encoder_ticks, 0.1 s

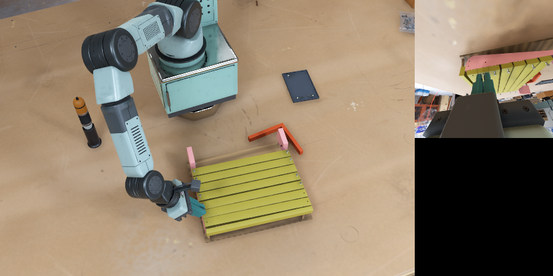R joints 44 63 26 91 12 44 58, 482 -144 88, 6 56 -83, -99 12 1, 6. Camera 1105 -281 1219, -60 17 -78, 33 94 -5
2553,2760,2341,3088,2187,2543,2708,6

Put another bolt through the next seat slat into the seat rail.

2552,2763,2341,3087,2187,2541,2706,5
